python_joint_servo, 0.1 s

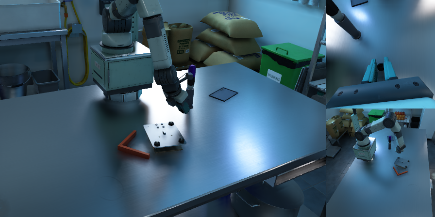R joints 8 53 12 111 45 34 33, 406 103 87, -14 54 -83, 97 26 0, 22. Camera 1451 -645 749, -75 47 -46, 50 86 6
arm.servo_j([0.145, 0.932, 0.214, 1.943, 0.781, 0.592, 0.584])
arm.gripper.move(0.022)

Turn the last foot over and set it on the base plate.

arm.servo_j([0.316, 0.980, 0.272, 1.952, 0.838, 0.660, 0.481])
arm.gripper.move(0.017)
